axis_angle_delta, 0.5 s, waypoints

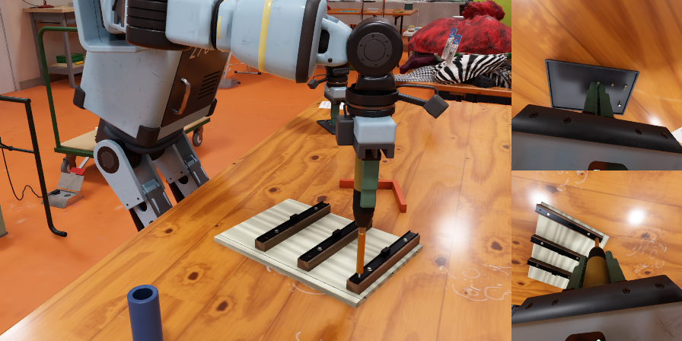R 604 -448 172, 1 1 -100, 37 -93 0, 32. L 321 418 15, 0 -1 -100, -53 85 0, 2. Base. Camera 731 -1110 471, -38 85 -37, 91 41 -2

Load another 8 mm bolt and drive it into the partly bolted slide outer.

right position: 0.0 0.0 -0.7; rotation: -0.20 0.66 -0.72 0.5; gripper: 0.0
left position: -0.1 0.0 0.0; rotation: -0.02 -0.04 -1.00 0.9; gripper: 0.0
base: 0.0 0.0 0.0
